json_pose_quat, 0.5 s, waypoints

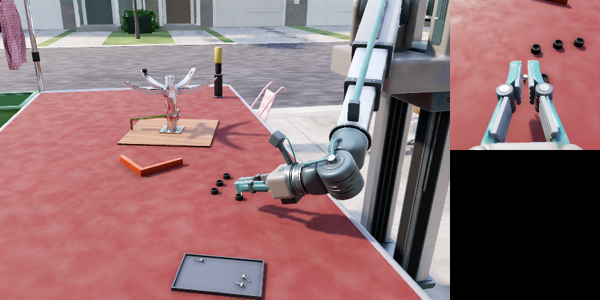R 581 385 59, 65 -68 -35, -70 -71 9, 6. Base. Camera 783 1169 456, -19 -91 -36, -98 20 0
{"arm": {"position": [0.581, 0.385, 0.059], "rotation": [0.249, 0.771, -0.287, 0.512], "gripper": 0.006}, "base": [0.000, 0.000, 0.000]}

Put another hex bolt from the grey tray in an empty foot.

{"arm": {"position": [0.573, 0.348, 0.042], "rotation": [0.240, 0.728, -0.305, 0.565], "gripper": 0.004}}
